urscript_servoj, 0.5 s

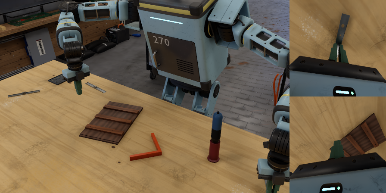R joints 110 53 -107 109 -94 75 158, 452 -270 153, 0 0 -100, -98 20 0, 0. L joints 74 76 -82 72 90 -63 -156, 405 621 42, 0 0 -100, -48 88 0, 7. Torso joints 467. Base. Camera 1218 771 836, -66 -56 -50, -63 78 -3
servoj([1.9183, 0.9275, -1.8621, 1.9036, -1.6436, 1.3065, 2.7508]) # right
rq_move(255) # right
servoj([1.2940, 1.3240, -1.4314, 1.2518, 1.5684, -1.1075, -2.7279]) # left
rq_move(239) # left
set_torso([0.467])
set_base([0.000, 0.000, 0.0000])

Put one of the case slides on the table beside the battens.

rq_move(253) # right
servoj([1.3624, 1.4349, -1.3723, 1.4987, 1.5177, -1.2398, -2.5893]) # left
rq_move(255) # left
